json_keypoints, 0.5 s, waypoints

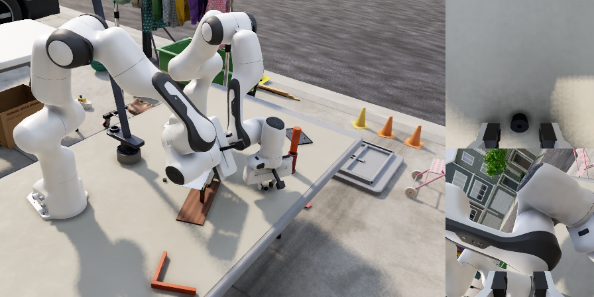R 490 24 281, 0 100 0, 50 0 -87, 22. L 560 201 22, 0 0 -100, -50 -87 0, 34. Camera 1164 -1007 1012, -48 70 -53, 80 59 6
{"right": {"points": [489.7, -96.0, 281.4, 479.3, 24.1, 299.2, 500.3, 23.9, 262.5]}, "left": {"points": [560.1, 201.3, 142.2, 546.8, 177.4, 22.2, 573.9, 224.7, 22.2]}}

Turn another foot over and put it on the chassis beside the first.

{"right": {"points": [489.8, -96.0, 281.4, 479.3, 24.1, 299.2, 500.4, 23.9, 262.5]}, "left": {"points": [559.8, 201.3, 138.5, 546.5, 177.5, 18.5, 573.5, 224.7, 18.5]}}
